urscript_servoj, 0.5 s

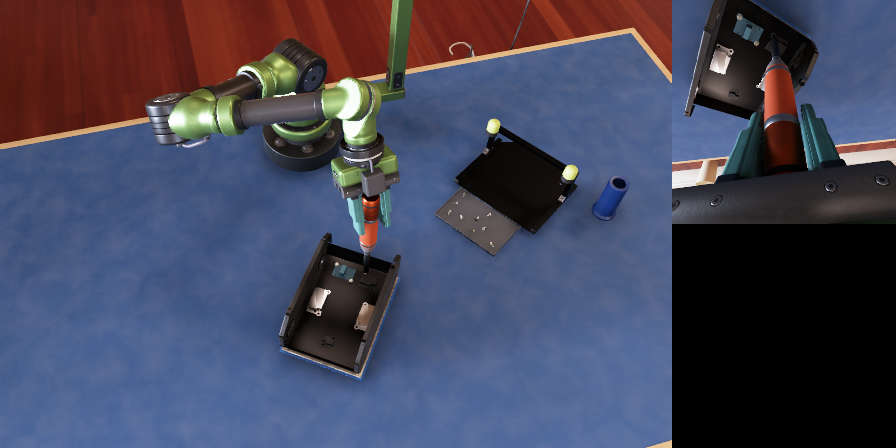R joints 59 75 118 122 -118 115 23, 375 38 198, 36 5 -93, -10 100 1, 34. Camera 962 -178 1086, -55 15 -82, 26 97 0
servoj([1.0370, 1.3026, 2.0646, 2.1233, -2.0646, 2.0139, 0.4013])
rq_move(162)

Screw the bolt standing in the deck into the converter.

servoj([1.0409, 1.3110, 2.0542, 2.1321, -2.0692, 2.0048, 0.4070])
rq_move(255)
